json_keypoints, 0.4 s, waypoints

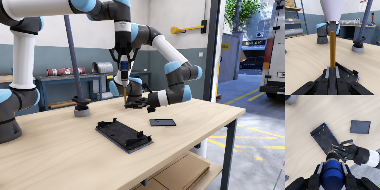R 426 56 347, 0 2 -100, 58 81 2, 35. L 445 71 152, -74 -62 -24, -64 77 0, 10. Camera 1067 -408 379, -72 66 -22, 67 74 0
{"right": {"points": [426.0, 53.6, 466.9, 410.2, 33.5, 346.4, 442.4, 78.5, 347.4]}, "left": {"points": [534.2, 145.9, 181.4, 435.4, 82.6, 152.3, 454.7, 59.6, 152.3]}}

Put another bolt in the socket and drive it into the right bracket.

{"right": {"points": [426.1, 52.3, 487.3, 413.3, 36.3, 366.9, 439.8, 73.3, 367.7]}, "left": {"points": [540.6, 152.4, 184.1, 441.8, 89.0, 155.1, 461.1, 66.0, 155.1]}}
